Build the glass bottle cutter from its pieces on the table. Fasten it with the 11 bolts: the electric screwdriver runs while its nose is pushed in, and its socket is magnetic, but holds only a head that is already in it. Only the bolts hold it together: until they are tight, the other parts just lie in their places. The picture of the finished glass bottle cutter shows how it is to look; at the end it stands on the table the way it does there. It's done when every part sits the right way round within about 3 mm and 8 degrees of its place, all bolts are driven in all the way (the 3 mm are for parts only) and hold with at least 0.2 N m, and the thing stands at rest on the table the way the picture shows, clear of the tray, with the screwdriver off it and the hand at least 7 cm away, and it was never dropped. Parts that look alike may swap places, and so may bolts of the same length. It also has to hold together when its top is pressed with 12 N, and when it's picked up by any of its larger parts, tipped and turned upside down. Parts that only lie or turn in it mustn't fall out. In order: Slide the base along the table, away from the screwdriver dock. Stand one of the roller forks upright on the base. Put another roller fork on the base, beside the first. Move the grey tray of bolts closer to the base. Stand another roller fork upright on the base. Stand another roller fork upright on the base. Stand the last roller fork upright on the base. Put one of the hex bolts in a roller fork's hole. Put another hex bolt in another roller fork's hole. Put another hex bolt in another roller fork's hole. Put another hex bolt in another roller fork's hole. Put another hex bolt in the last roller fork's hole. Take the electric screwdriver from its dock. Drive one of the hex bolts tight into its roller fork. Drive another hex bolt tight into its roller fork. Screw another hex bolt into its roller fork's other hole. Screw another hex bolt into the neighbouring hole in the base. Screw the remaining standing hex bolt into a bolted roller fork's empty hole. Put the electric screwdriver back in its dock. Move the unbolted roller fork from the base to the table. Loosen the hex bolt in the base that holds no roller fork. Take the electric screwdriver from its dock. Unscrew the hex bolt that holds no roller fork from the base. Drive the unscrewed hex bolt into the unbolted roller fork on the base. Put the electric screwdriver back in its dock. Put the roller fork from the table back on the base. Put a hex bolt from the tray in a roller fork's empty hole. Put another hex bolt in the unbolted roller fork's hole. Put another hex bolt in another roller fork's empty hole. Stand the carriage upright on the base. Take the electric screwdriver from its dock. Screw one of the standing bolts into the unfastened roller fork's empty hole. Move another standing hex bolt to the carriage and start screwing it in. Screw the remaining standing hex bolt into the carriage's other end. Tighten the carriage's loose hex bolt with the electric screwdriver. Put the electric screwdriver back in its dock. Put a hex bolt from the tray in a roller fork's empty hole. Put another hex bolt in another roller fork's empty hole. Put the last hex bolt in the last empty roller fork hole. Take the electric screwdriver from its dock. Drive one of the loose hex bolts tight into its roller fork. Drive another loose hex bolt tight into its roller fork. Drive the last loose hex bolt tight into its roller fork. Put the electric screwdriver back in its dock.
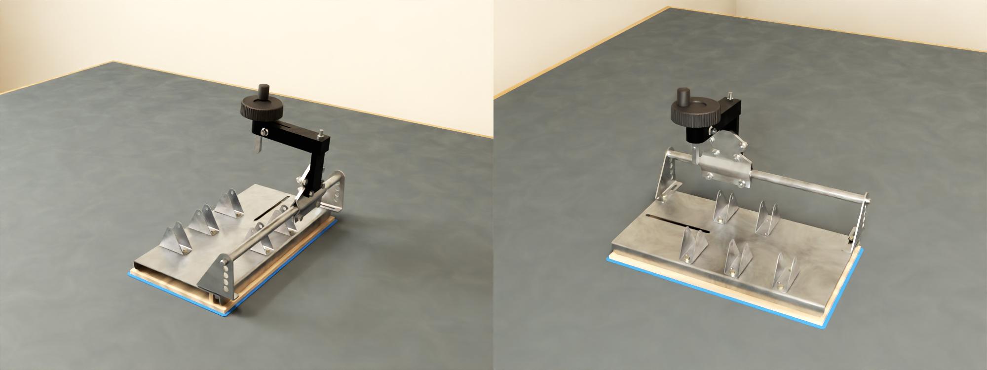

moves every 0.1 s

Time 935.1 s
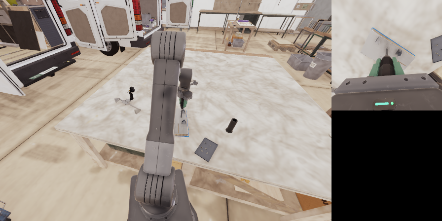C543 R530649421501600500556500417032e502534352

R499500499500479500500
hold
hold
R500500499500500500500
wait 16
R500497498
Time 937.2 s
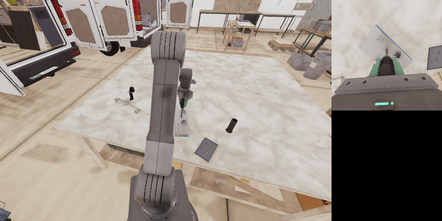C543 R529649421501600500571500430032e502534352

R500495498
R499495498
R499496499501510500500
R499497499500532500500
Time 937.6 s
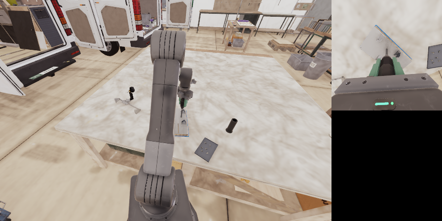C543 R529648420501600501567500426032e501533351

R500497499500549500500
R500498499500554499500
R500498499500555499500
R500498499500555500500
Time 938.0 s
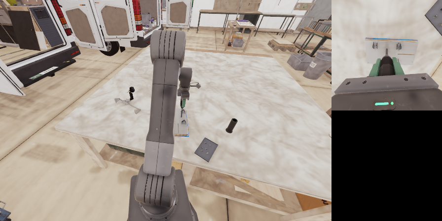C543 R530647420501600500497500400033e501533351

R500498498500555500500
R500499498500555500500
R499499498500556500500
R499498499500556500500
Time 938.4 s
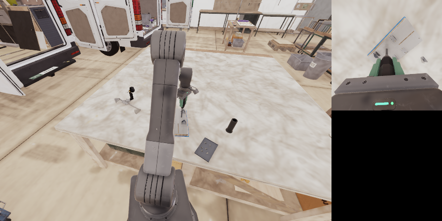C543 R530648420501600499425500433032e501533352

R498498499500555500500
R498498499500555500500
R499498499500555500500
R499498499500556500500
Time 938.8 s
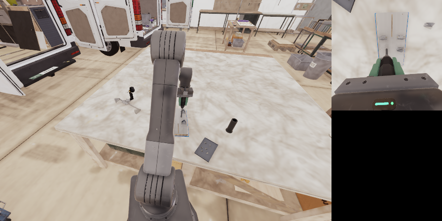C543 R529647420500600499400500499032e501533352

R499499499500556500500
R499499500500555500500
R499499500500555500500
R498498499500556500500
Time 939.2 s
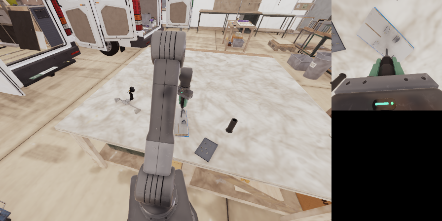C543 R529648420499600499438501579032e502534352

R499498499500556500500
R499498499500555500500
R500498499500555499500
R499497499500555499500
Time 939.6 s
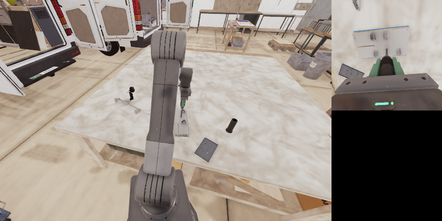C543 R529648420499600499516501599032e502533352

R499497499500555500500
R500498499500556500500
R501499500500556500500
R500499500500555499500
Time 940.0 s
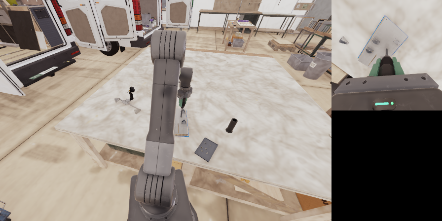C543 R529647420499600500583501556032e502533351

R500499500500545499500
R500500500500524500500
R500500500501504500500
R499499499501491500500
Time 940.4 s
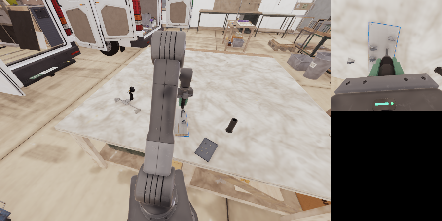C543 R529648421500600501598500519032e502534352

R498498498500485500500
R499498498500484500500
R500498498500484500500
R501498498500484500500
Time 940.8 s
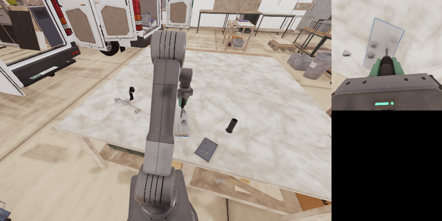C543 R529648420500600501591500541032e502533351

R500498499500484500500
R500498499500484500500
R500498500500483500500
R499498500500483500500
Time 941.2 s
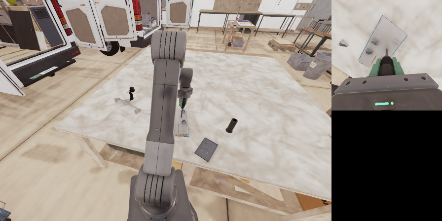C543 R529648420499600500581500559032e502533352

R499499500500480500500
R499499498500473500500
R499500497500464500500
R499500498501455500500
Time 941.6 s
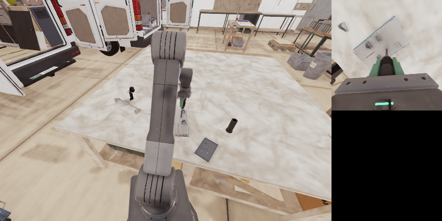C543 R529648420499600500548501587032e502534352

R499500499501448500500
R500499499500445500500
R500499499500445500500
R499499499500446500500
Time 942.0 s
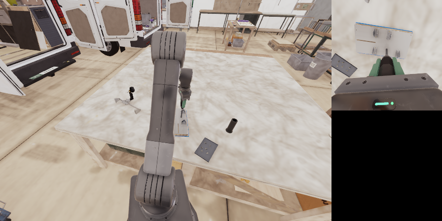C543 R529649420499600499472500596032e502534352

R499498499500446500500
R499498498500445500500
R500498498500445500500
R500499499500445500500
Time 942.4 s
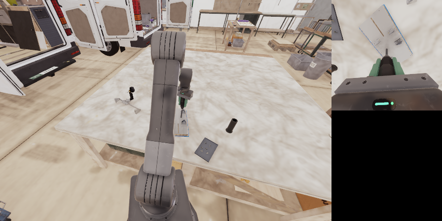C543 R529649420500600499417500555032e502534352

R500498500500445500500
R499498499500445500500
R499498498500446500500
R500498499500446500500
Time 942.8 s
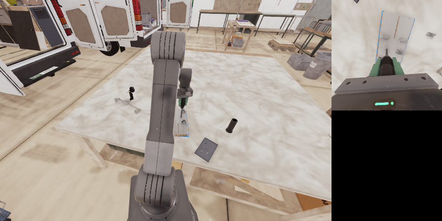C543 R529649420501600499403500478032e501534352

R500498500501445500500
R500498500501445500500
R500498499500445500500
R500498498500445500500
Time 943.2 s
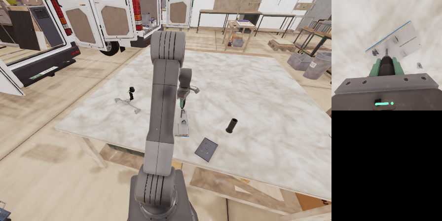C543 R529648420501600500449500414032e501534352

R500498498500445500500
R499498499500446500500
R499498500500446500500
R499499500501445500500
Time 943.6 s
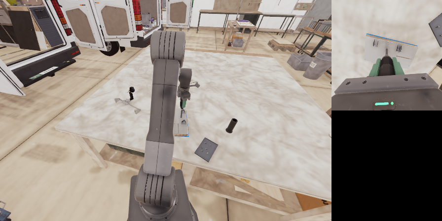C543 R529648420501600500526499404032e501534352

R500498499501455500500
R500498499500476500500
hold
hold
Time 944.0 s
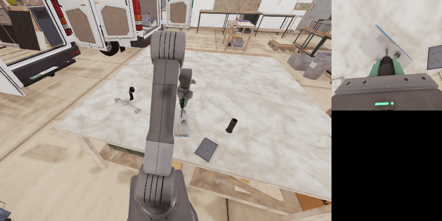C543 R529649421501600501571500429032e501533352

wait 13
R499498499
R498496499
R498495498
hold
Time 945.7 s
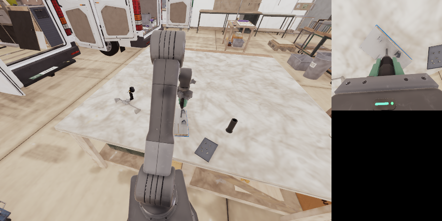C543 R529648420501600501571500429032e501533351

R500497499500514500500
R500498499500536500500
R500498499500550500500
R500498499500554500500
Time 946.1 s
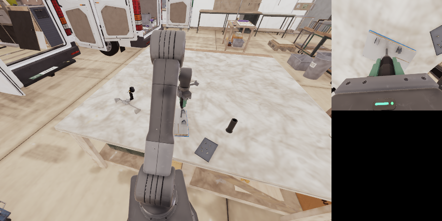C543 R529647420501600500534500406032e501533351

R500498500500555500500
R500499499500556500500
R500498499500556500500
R500498499500555500500
